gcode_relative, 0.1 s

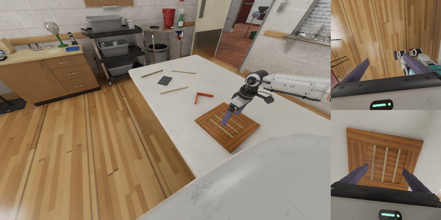R 329 -571 72, 0 0 -100, -11 99 0, 128. L 325 379 390, 1 -1 -100, 0 -100 1, 128. Base. Head -28 46. Camera 141 -38 571, 61 -33 -72, -47 -88 0

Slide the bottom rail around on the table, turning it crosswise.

T1 G91 G1 X2.7 Y-0.7 Z-11.2
